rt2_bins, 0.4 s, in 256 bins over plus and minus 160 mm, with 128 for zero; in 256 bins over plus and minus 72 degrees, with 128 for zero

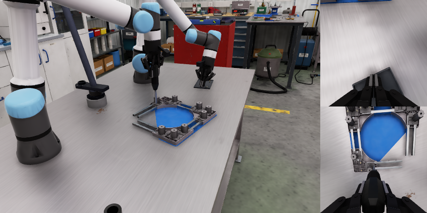R 306 74 946, 0 0 -100, -34 -94 0, 34. L 453 405 790, -12 -37 -92, -95 32 -1, 2. Camera 791 -895 1283, -39 81 -43, 91 41 -4

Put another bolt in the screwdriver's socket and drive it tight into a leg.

0 128 128 128 128 128 128 182 128 129 133 128 128 128 255
